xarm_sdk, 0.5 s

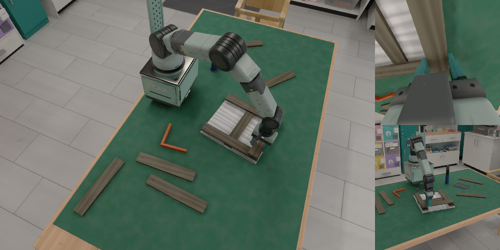R 529 -172 66, 0 0 -100, 98 -19 0, 51. Camera 463 -848 1108, -23 51 -83, 91 41 0
arm.set_servo_cartesian([529.1, -171.5, 66.3, -179.8, -0.1, 79.0])
arm.set_gripper_position(460)

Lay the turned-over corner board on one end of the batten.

arm.set_servo_cartesian([530.6, -167.0, 51.5, -179.8, -0.1, 79.4])
arm.set_gripper_position(370)
